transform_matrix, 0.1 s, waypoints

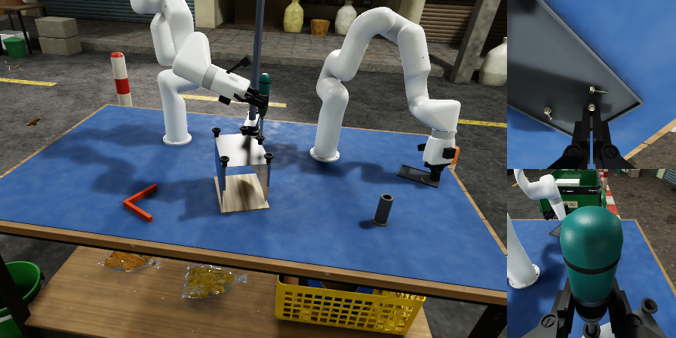R 357 72 334, 0 94 -34, 100 0 0, 34. L 177 744 30, 19 8 -98, -38 93 0, 2. Camera 1356 196 705, -84 -11 -53, -15 99 4
right matrix: -0.002 1.000 0.002 0.357 0.343 -0.002 0.939 0.072 0.939 0.003 -0.343 0.334; gripper: 0.034
left matrix: -0.908 -0.375 0.187 0.177 -0.367 0.927 0.081 0.744 -0.203 0.005 -0.979 0.030; gripper: 0.002

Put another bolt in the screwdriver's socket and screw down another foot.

right matrix: 0.000 1.000 0.002 0.361 0.345 -0.002 0.938 0.073 0.938 0.001 -0.345 0.335; gripper: 0.024
left matrix: -0.909 -0.373 0.187 0.177 -0.366 0.928 0.074 0.744 -0.201 -0.001 -0.980 0.027; gripper: 0.000
